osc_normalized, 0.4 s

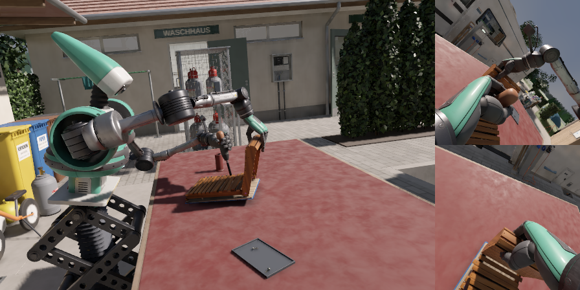R 650 18 185, -22 20 -96, 89 -35 -28, 0, tips 17 34 123, 17 52 121, 4 46 121, -12 53 120, -29 84 110. L 516 77 215, -24 -97 2, -97 24 -6, 6, tips 14 -38 122, 19 -61 124, 5 -56 125, -13 -63 121, -29 -77 109. Base. Camera 359 -1144 481, 12 97 -22, 99 -14 -9

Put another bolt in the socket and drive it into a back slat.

[0.000, 0.000, 0.000, 0.000, 0.000, 0.000, 1.00, 0.000, 0.000, 0.000, 0.000, 0.000, 0.000, 0.000, 0.000, 0.000, 0.000, 0.000, 0.000, 0.000, 0.000, 0.000, 0.000, 0.000, 0.000, 0.000, 0.000, 0.000, 1.00, 0.000, 0.000, 0.000, 0.000, 0.000, 0.000, 0.000, 0.000, 0.000, 0.000, 0.000, 0.000, 0.000, 0.000, 0.000, 0.000, 0.000, 0.000]
